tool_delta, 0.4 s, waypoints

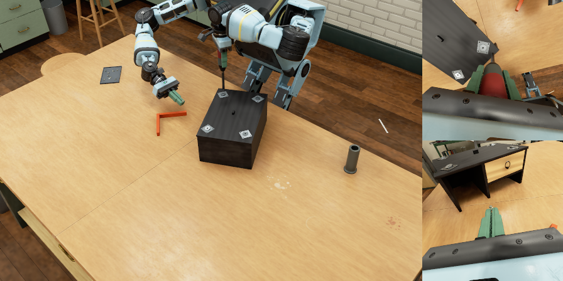R -195 1117 1502, 67 35 -66, -67 -9 -73, 2. L -9 935 1513, 0 100 -1, -27 1 96, 36. Base. Camera 1210, -4 67 74, 100 6 0

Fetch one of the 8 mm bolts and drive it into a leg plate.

R542505529499513510499 L500500505500500500465
